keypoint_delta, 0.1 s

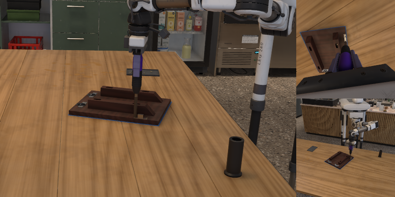R -16 415 1537, 0 100 0, -10 0 -99, 31. Base. Camera 591, 1 31 95, 100 -5 0

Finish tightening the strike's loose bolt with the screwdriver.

R500504500498501469504501531
